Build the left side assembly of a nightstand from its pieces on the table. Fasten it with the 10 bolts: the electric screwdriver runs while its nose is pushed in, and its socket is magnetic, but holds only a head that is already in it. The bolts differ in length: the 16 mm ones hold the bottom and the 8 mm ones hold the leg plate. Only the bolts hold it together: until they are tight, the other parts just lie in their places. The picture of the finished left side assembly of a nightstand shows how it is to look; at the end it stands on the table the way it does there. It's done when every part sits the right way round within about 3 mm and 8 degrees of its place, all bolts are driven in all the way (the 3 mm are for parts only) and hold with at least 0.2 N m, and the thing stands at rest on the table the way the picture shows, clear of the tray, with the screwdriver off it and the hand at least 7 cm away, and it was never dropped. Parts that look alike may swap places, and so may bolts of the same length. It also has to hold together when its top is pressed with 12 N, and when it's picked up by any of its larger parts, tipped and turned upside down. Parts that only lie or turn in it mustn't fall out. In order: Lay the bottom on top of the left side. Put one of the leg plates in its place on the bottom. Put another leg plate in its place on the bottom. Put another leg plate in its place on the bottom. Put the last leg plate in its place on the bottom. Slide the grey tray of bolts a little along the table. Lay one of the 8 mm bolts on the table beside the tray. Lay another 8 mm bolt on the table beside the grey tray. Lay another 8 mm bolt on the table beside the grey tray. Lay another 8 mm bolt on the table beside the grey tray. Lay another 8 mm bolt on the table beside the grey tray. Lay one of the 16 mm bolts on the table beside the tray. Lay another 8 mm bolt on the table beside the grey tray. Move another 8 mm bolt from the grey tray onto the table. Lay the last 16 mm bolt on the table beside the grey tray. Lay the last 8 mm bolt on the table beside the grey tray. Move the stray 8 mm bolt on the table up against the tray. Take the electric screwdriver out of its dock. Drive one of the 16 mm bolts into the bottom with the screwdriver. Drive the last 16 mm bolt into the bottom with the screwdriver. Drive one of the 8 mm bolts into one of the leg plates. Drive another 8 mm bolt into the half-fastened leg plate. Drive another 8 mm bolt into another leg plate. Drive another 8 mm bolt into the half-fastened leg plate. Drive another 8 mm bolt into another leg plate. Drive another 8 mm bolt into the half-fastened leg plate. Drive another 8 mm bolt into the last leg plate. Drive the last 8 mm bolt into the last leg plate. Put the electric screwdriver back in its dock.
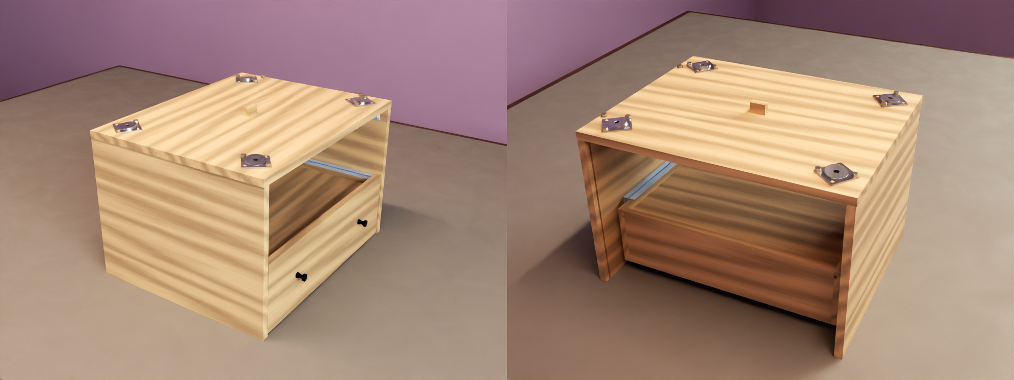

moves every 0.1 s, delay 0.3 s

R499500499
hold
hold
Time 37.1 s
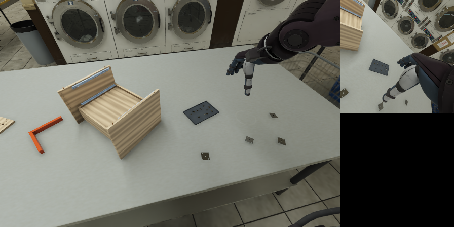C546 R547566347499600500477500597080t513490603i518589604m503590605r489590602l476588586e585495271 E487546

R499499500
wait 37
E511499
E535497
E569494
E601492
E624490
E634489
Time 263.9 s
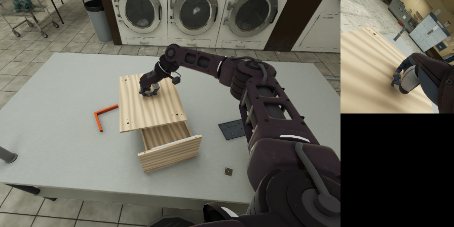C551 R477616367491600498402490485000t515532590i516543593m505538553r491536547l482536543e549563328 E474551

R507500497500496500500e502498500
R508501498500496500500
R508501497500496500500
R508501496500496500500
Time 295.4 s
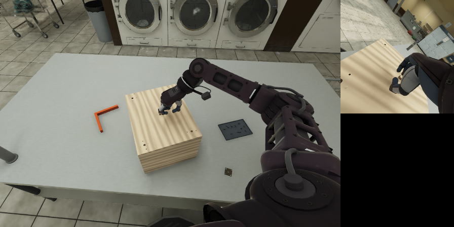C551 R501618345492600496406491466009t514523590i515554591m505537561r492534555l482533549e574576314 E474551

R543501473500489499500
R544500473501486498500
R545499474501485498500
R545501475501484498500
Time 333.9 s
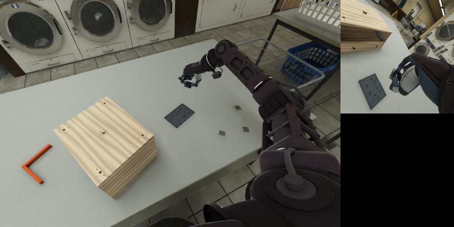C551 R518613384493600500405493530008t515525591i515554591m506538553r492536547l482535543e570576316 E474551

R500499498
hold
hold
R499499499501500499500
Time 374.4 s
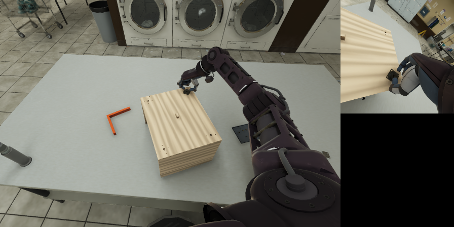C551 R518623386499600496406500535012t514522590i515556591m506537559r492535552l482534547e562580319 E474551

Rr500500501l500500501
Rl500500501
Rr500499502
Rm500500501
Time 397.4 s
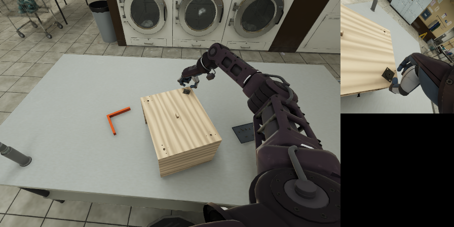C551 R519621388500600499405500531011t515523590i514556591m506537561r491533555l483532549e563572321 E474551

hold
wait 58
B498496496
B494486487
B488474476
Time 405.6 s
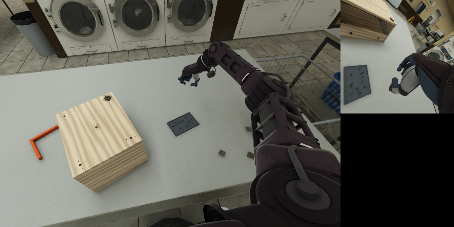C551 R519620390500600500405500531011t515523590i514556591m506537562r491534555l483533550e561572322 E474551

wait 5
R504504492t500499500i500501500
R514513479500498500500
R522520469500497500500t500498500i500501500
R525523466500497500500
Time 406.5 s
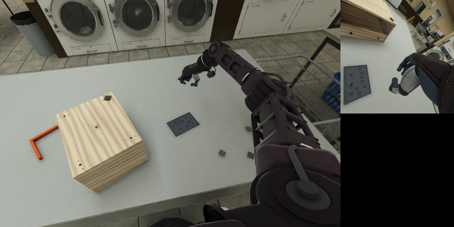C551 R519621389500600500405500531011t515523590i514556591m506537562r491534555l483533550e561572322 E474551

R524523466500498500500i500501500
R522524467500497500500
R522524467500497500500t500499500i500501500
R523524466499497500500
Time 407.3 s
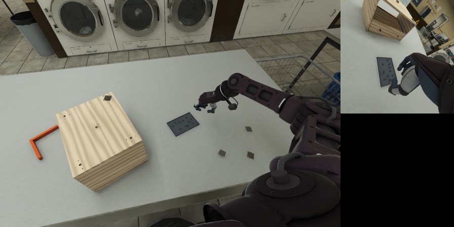C551 R538640364500600500403500524015t515520590i514558591m506537562r491534555l483533550e585574305 E474551

R524523465499498500500t500499500i500502500
R523524464499497500500
R523524465500497500500t500498500
R523524466500497500500
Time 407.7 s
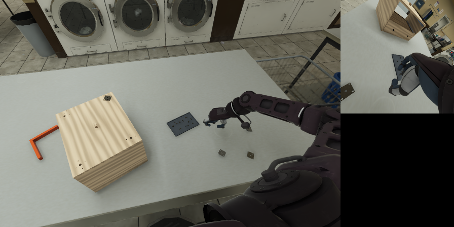C551 R549649350500600500402500520015t514520590i514559591m506537562r491534555l483533550e593571298 E474551

R519519472
R509510485
R502503496500499500500
hold
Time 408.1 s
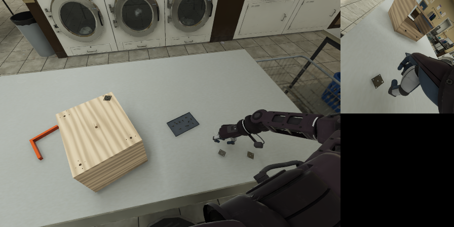C551 R559660335500600500401500516018t514518590i514561591m506537562r491534555l483533550e598568292 E474551

hold
hold
hold
hold
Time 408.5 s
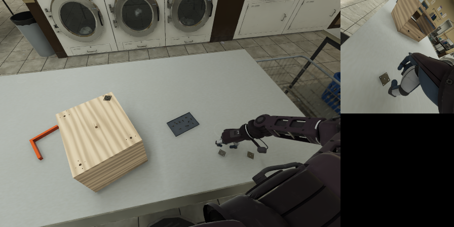C551 R560661333499600500401500515018t514518590i514561591m506537562r491534555l483533550e598569291 E474551

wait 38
B499497500
B497488500
B495477500
B492466501
B490458501
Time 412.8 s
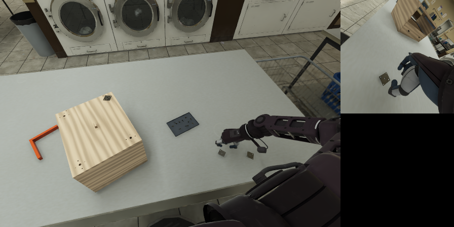C551 R561661333500600500401500515018t514518590i514561591m506537562r491534555l483533550e599569291 E474551

B489453501
B489453500
B489456500
B491463501
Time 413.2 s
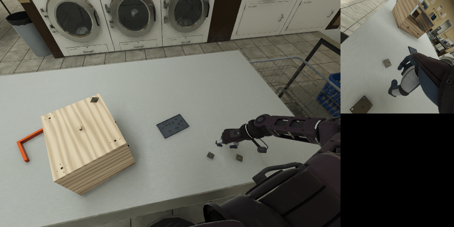C551 R561661333500600500401500515018t514518590i514561591m506537562r491534555l483533550e596569290 E474551

B493471501
B496483500
hold
hold
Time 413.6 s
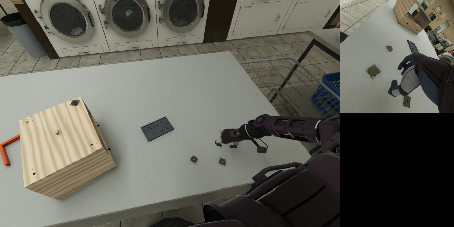C551 R559661333499600500401499515018t514518590i514561591m506537562r491534555l483533550e596568290 E474551

hold
hold
hold
hold
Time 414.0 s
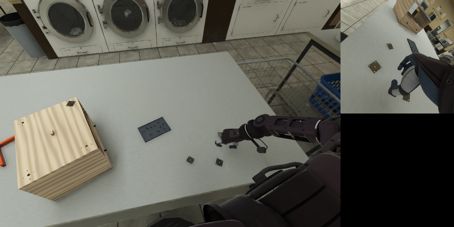C551 R560661333500600500401500515018t514518590i514561591m506537562r491534555l483533550e599568291 E474551

hold
hold
hold
hold
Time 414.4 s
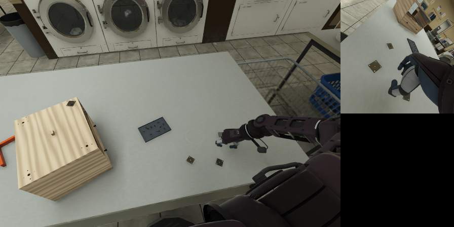C551 R560661333499600500401499515018t514518590i514561591m506537562r491534555l483533550e598569291 E474551

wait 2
Rt500500502i499501502
Rt500496507i498507508
Rt501486513i498517513
Rt499477512i499522510
Rt499477506i501517504
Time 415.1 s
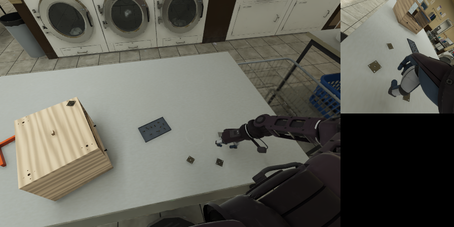C551 R560661333500600500401500515019t514517591i514562593m506537562r491534555l483533550e598569291 E474551

Ri501510499
hold
hold
hold
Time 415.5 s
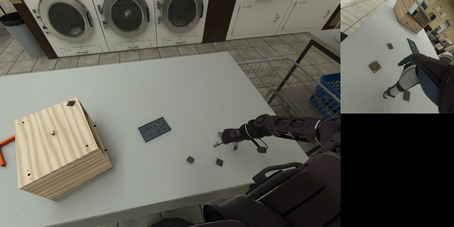C551 R560661333500600500401500515056t513493604i512586605m506537562r491534555l483533550e598569291 E474551

hold
Rt499501501i500498501
R491501498500493500500t499516501i500488501
R477502494500481500500
R468503492500473500500t500510501i500489500
R465504492500471499500t501505500i500489500
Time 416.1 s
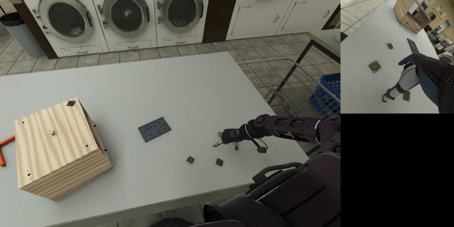C551 R560661333500600500401500515059t513490603i513587604m506537562r491534555l483533550e598569291 E474551

R465505492500471499500t501508499i500488500
R466505492500471500500t500501498i500489500
R467506492500471500500t500506499i500495500
R467506493500471500500t500508500i500497500
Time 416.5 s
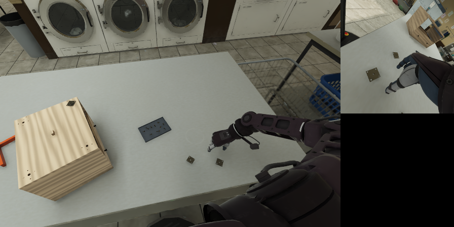C551 R549663331500600500402500482036t512505606i513572606m506537562r491534555l483533550e594576293 E474551

R467504493500471500500t500503500i500494499
R466503492500471499500t501513498i502483496m500500498r500500498l500500499
R471505493500476499500t502525493i504474491m500500497l500500498e473511517
R480508495500484500500t502527492i503478491r500500497
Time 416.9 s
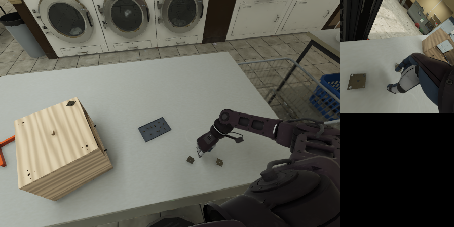C551 R536665328500600500418500443024t513512605i513562606m506537562r491534555l483533550e585585299 E474551

R490507498500492500500t499493502i498515504m500500502r500500502l500500501e487502509
R496503499i497521506r500500502
R499500499500500500500t499487503
hold
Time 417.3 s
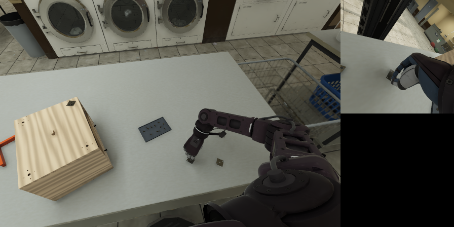C551 R525667325501600500442500418000t514532601i516540599m506537559r491534553l483533548e574591305 E474551

hold
hold
hold
hold
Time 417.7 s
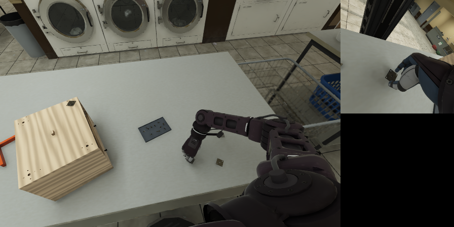C551 R524669325501600500444500417017t512518604i513560605m506537562r491534555l483533550e573591306 E474551

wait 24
R499501500
R498503500500499500500
R498505500
R499504500
R499503500
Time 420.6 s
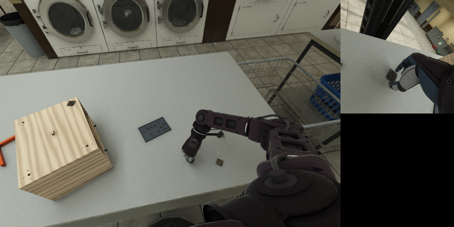C551 R524669325501600500444500417018t512518605i513560605m506537562r491534555l483533550e573591306 E474551

R499502500
R499502500
R499502500
R500503499
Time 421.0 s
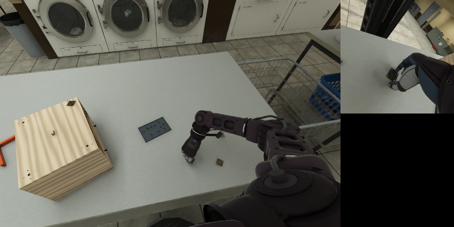C551 R523671325501600500445500417018t512518605i513560605m506537562r491534555l483533550e571592306 E474551

R500503499
R500503499
R499500500
Ri500498500
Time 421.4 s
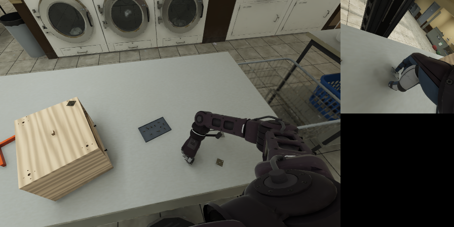C551 R523672325500600500445500417018t512518605i513562605m506537562r491534555l483533550e571593306 E474551

R500500500
hold
hold
Ri500497500
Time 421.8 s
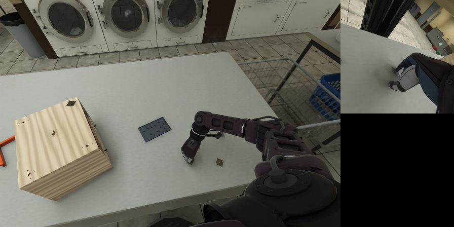C551 R523672325500600500445500417018t512518605i513562605m506537562r491534555l483533550e570593306 E474551

hold
hold
Rt500503500i500496500
R500500499t501507499i501492499m500500499r500500499l500500499
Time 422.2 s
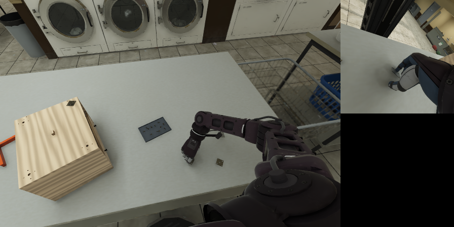C551 R523672325500600500445500417018t512518605i512561605m506537562r491534555l483533550e570593306 E474551

R500500498t500508498i501491498m500500497r500500497l500500498
R500500498t500507498i501491498
R499500498t500505499i501494499m500500497r500500498l500500498
Rm500500497r500500498l500500498
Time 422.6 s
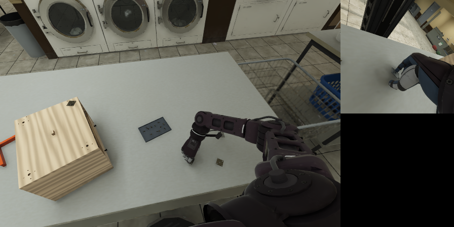C551 R524672325500600500445500417012t513522604i513558605m506537561r491534555l482533549e571593306 E474551

R498499498t500503500i500497500r500500498
R498500497t500503500m500500498r500501498l500501498
R498500497t500503500i500497499m500501498
Rt500504499i500496499r500501498
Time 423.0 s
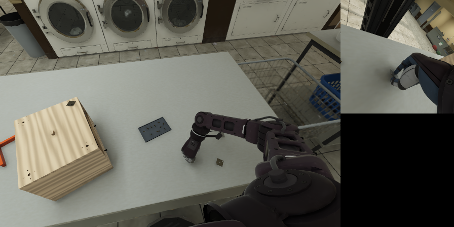C551 R523672325501600500445500417003t513528603i514551604m506537557r491534551l482533547e571593306 E474551

R499500498t501505499i501495499m500501498l500501499
R499500498t500504499r500501498
R498499498m500500498l500501499
R498500498t500504499i500496499l500501499
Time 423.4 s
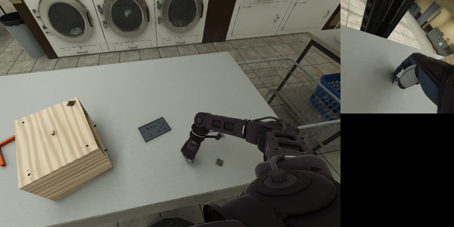C551 R523672324501600500445500417000t513531603i514548604m506538555r492535549l482534545e571593306 E474551

R499500498i500496499r500501499
R499499497l500500499
Ri501495498
R498500498
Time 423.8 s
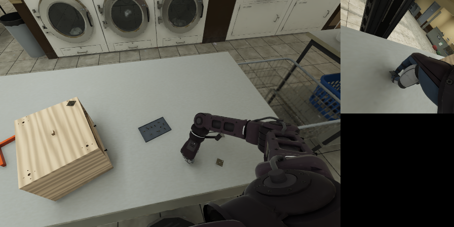C551 R523672323501600500445500417000t513533603i514547604m506538553r492536548l482535544e571593305 E474551

R498500498t501504499
R498500497
hold
hold
